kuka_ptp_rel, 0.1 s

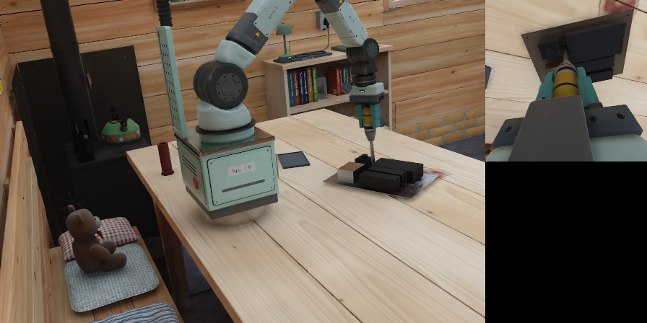R joints -3 39 3 107 -11 33 -12, 474 -4 170, 2 -7 -100, 44 -90 7, 35. Camera -417 -1296 622, 32 89 -33, 92 -37 -11

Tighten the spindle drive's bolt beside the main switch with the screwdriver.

PTP_REL {A1 -0.02, A2 0.05, A3 -0.01, A4 -0.01, A5 -0.01, A6 -0.04, A7 0.02}
GRIP(0.0)
